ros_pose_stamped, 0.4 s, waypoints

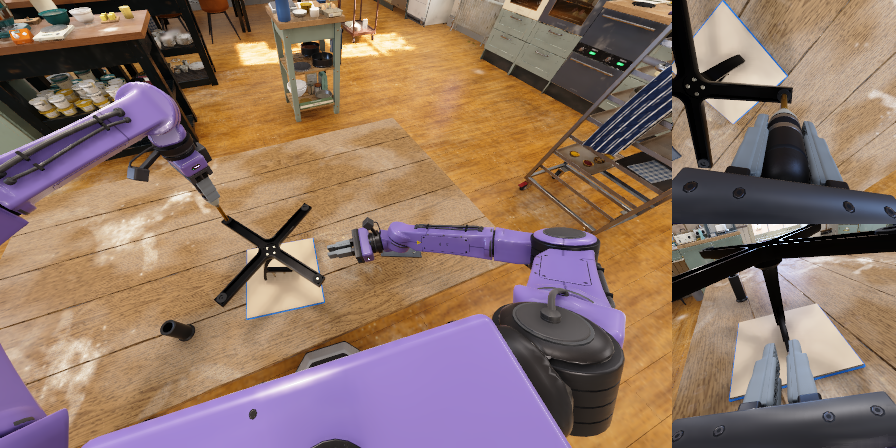R 428 -93 128, 17 94 -28, 98 -18 0, 13. L 574 190 331, 0 0 -100, 82 57 0, 34. Base. Camera 118 -19 753, 54 -15 -83, -27 -96 0
right_pose: {position: {x: 0.4285, y: -0.0926, z: 0.1276}, orientation: {x: -0.614, y: -0.513, z: -0.460, w: 0.384}}
right_gripper: {position: 0.0128}
left_pose: {position: {x: 0.5740, y: 0.1901, z: 0.3314}, orientation: {x: 0.463, y: 0.886, z: 0.001, w: 0.001}}
left_gripper: {position: 0.0342}
base: {forward: 0.0000, left: 0.0000, turn_left: 0.000}

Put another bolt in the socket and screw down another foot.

right_pose: {position: {x: 0.4288, y: -0.0927, z: 0.1274}, orientation: {x: -0.614, y: -0.513, z: -0.461, w: 0.384}}
left_pose: {position: {x: 0.5739, y: 0.1905, z: 0.3255}, orientation: {x: 0.463, y: 0.886, z: 0.000, w: 0.002}}
left_gripper: {position: 0.0002}
